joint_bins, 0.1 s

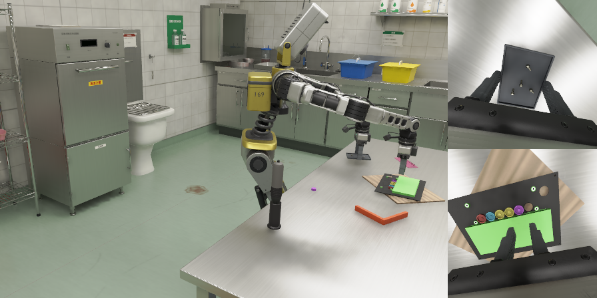R joints 79 36 -96 62 -92 74 -125, 558 -270 830, 1 0 -100, 46 89 1, 27. L joints 71 15 -94 80 -107 79 -120, 452 27 797, -1 0 -100, 13 99 0, 78. Torso joints 410. Base. Camera -139 -1923 1443, -5 95 -31, 100 5 2

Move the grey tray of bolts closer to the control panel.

128 128 128 128 128 128 128 62 129 121 126 129 128 129 119 166 128 128 128 128
